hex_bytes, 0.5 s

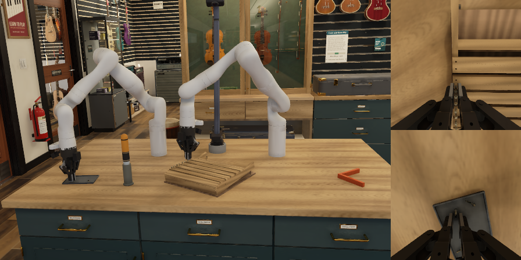R -607 604 1616, 0 100 0, 31 0 95, 10. L -57 540 1682, -2 100 0, 79 2 -62, 6. Camera 633, -1 24 97, 100 4 0

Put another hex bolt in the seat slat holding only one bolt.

8047FB810800800800FFF7F4808810800800800F5E
